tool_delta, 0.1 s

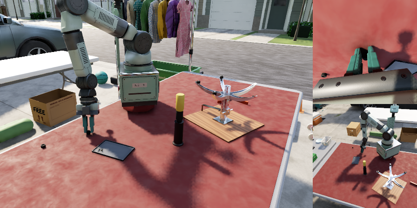R -307 527 910, 2 96 -30, 100 0 9, 17. Camera 548, 0 40 92, 100 -1 0

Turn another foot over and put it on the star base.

R501500502500500500496
